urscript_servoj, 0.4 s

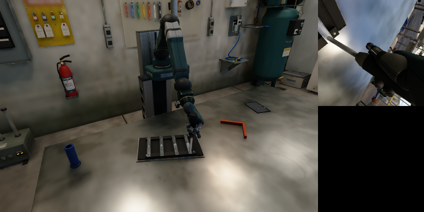R joints 15 49 92 -15 -87, 738 -221 157, 45 -75 -50, 71 63 -31, 0, tips 66 96 79, 22 35 76, 5 32 68. Torso joints 645. Base. Camera 1212 -543 600, -81 35 -47, 42 91 -5
servoj([0.2688, 0.8620, 1.6037, -0.2699, -1.5121])
rq_move(255)
set_thumb([0.066, 0.096, 0.079])
set_index([0.022, 0.035, 0.076])
set_middle([0.005, 0.032, 0.068])
set_torso([0.645])
set_base([0.000, 0.000, 0.0000])

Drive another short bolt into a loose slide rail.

servoj([0.2697, 0.8662, 1.6041, -0.2711, -1.5150])
set_thumb([0.064, 0.095, 0.080])
set_index([0.022, 0.035, 0.068])
set_middle([0.005, 0.036, 0.060])
set_base([0.000, 0.000, 0.0001])
